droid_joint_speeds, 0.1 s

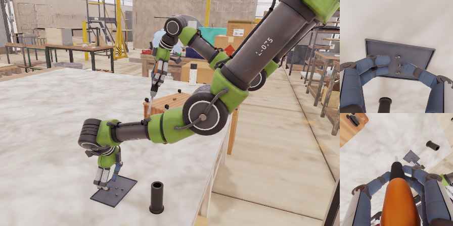R joints -16 28 97 -11 -95 -124, 635 -34 326, 1 40 -92, -80 56 23, 18, tips 0 -17 144, 12 20 146, -12 16 146. L joints 14 25 50 41 -79 79, 598 276 25, 0 0 -100, 22 -98 0, 24, tips 0 21 130, 12 -20 130, -12 -20 130. Torso joints 716. Base. Camera 69 776 565, 48 -80 -35, -85 -53 4

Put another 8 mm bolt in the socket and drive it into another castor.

[-0.23, -0.01, -0.45, 0.02, 0.54, 0.29, 0.98, 0.000, 0.000, 0.000, 0.000, 0.000, 0.000, 0.000, 0.000, 0.000, 0.00, 0.00, 0.00, 0.00, 0.00, 0.00, 0.81, 0.000, 0.000, 0.000, 0.000, 0.000, 0.000, 0.000, 0.000, 0.000, 0.000, 0.000, 0.000, 0.00]
